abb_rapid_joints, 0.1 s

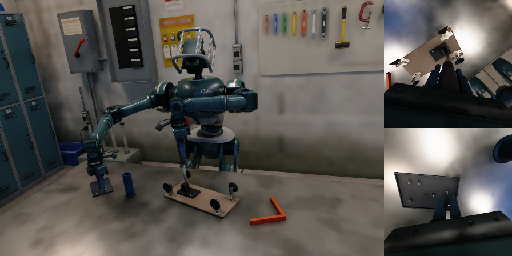R joints 81 40 -93 60 -92 79 -134, 580 -331 31, 0 0 -100, 44 90 0, 10. L joints 99 22 -91 86 -81 94 5, 488 64 194, 0 0 -100, -86 -51 0, 36. Torso joints 319. Base. Camera 1493 541 677, -87 -36 -32, -35 93 -10
T_ROB_R: MoveAbsJ [81.2,40.4,-92.8,60.3,-91.6,79.3,-133.8], vmax, fine, tool0;
T_ROB_R: g_MoveTo 9.6;
T_ROB_L: MoveAbsJ [99.3,21.5,-90.7,85.8,-81.5,93.7,4.9], vmax, fine, tool0;
T_ROB_L: g_MoveTo 35.9;
Set_torso [319.4];
Set_base [0.0,0.0,0.0];

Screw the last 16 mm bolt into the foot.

T_ROB_R: MoveAbsJ [81.2,40.5,-92.8,60.4,-91.6,79.3,-133.7], vmax, fine, tool0;
T_ROB_R: g_MoveTo 9.8;
T_ROB_L: MoveAbsJ [99.4,19.6,-91.1,83.8,-81.5,94.5,4.7], vmax, fine, tool0;
T_ROB_L: g_MoveTo 0.0;
